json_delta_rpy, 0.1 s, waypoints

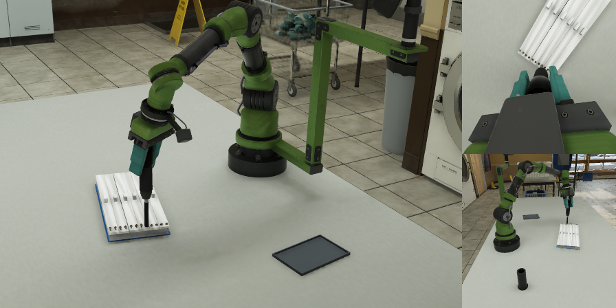R 445 218 939, 15 -25 -96, -86 -50 0, 36. Camera 950 1445 1538, -47 -79 -40, -87 50 3

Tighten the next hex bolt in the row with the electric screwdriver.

{"arm": {"position": {"x": -0.9, "y": -0.9, "z": -4.3}, "rotation": {"roll": -0.2, "pitch": -0.1, "yaw": -0.1}, "grip": 0.00}}
